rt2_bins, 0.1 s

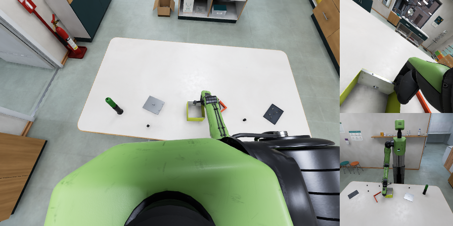R 502 -262 834, 1 0 -100, 97 -25 1, 0, tips 21 44 80, 17 51 125, 6 44 75, -10 40 66. Base. Head -4 69. Camera 107 -4 1646, 36 -2 -93, -7 -100 0

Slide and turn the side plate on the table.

0 122 126 128 128 128 127 255 128 128 128 128 128 128 128 128 128 128 128 128 128 128 128 128 128
